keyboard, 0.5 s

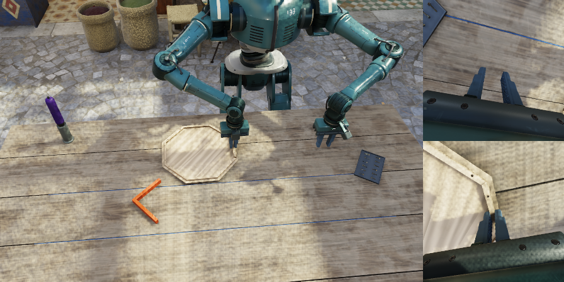R 94 1030 901, 0 100 0, 99 0 11, 8. L 437 951 840, -1 100 0, -100 -1 -9, 30. Base. Camera 1064, 0 75 67, 100 0 0

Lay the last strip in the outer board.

R> a1 f5 s1 x8
